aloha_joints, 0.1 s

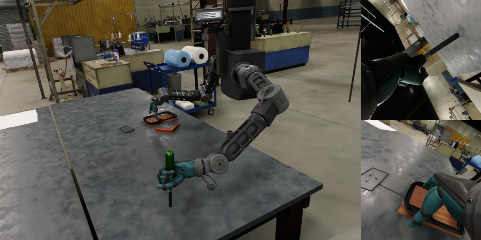R joints 4 36 -10 111 -5 -95 88, 506 -430 83, 19 -3 -98, 31 -95 9, 70, tips 15 -12 123, 15 102 125, 6 44 74, -10 40 66. L joints 74 86 -105 70 -109 -33 116, 589 745 251, 76 65 0, -65 76 0, 0, tips 35 -63 103, 20 -37 68, 5 -37 68, -9 -34 62. Torso joints 340. Base. Camera 630 1512 772, -16 -92 -36, -98 20 -8
[1.286, 1.498, -1.825, 1.215, -1.904, -0.574, 2.019, 0.00, 0.035, -0.063, 0.103, 0.020, -0.037, 0.068, 0.005, -0.037, 0.068, -0.009, -0.034, 0.062, 0.075, 0.631, -0.171, 1.940, -0.080, -1.657, 1.527, 0.73, 0.015, -0.012, 0.123, 0.015, 0.102, 0.125, 0.006, 0.044, 0.074, -0.010, 0.040, 0.066, 0.340, 0.000, 0.000, 0.000]

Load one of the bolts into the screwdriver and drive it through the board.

[1.288, 1.501, -1.824, 1.219, -1.909, -0.566, 2.026, 0.00, 0.034, -0.065, 0.103, 0.020, -0.047, 0.057, 0.005, -0.046, 0.059, -0.010, -0.041, 0.051, 0.073, 0.631, -0.170, 1.942, -0.079, -1.656, 1.528, 0.73, 0.015, -0.012, 0.123, 0.015, 0.105, 0.124, 0.006, 0.044, 0.074, -0.010, 0.040, 0.066, 0.340, 0.004, 0.002, 0.002]
